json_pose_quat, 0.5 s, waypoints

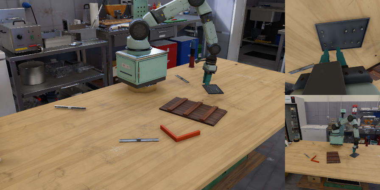R 270 313 39, -6 -11 -99, 85 -53 1, 26. Camera 1220 -1065 647, -69 60 -40, 66 75 0
{"arm": {"position": [0.270, 0.313, 0.039], "rotation": [0.032, 0.874, 0.482, -0.051], "gripper": 0.026}}

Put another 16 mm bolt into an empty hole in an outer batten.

{"arm": {"position": [0.270, 0.313, 0.032], "rotation": [0.030, 0.875, 0.481, -0.049], "gripper": 0.011}}
